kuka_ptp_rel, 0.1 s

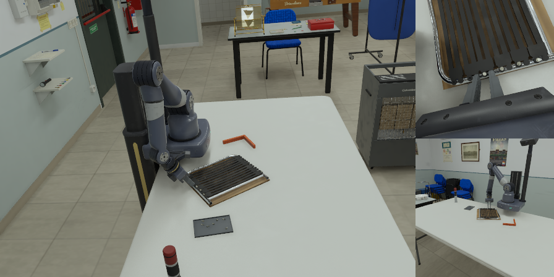R joints 100 54 116 36 39 11, 104 -235 35, 43 30 -85, 57 -82 0, 19. Torso joints 531. Base. Camera 399 -1564 986, -13 87 -48, 99 9 -10

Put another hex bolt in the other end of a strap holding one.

PTP_REL {A1 -0.13, A2 -0.15, A3 0.02, A4 0.00, A5 0.10, A6 0.16}
GRIP(21.1)
